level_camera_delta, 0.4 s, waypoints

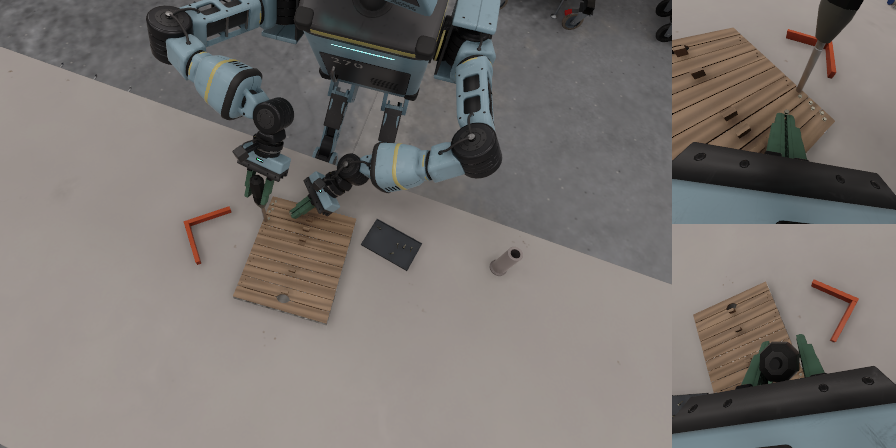R -155 871 489, -25 83 -49, -90 0 45, 35. L -68 1007 512, -75 58 -33, -40 0 91, 2. Base. Camera 1811, 4 90 43, 100 -5 0

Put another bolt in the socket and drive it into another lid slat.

R500504500500500500465 L499512501500500500499 B500500500
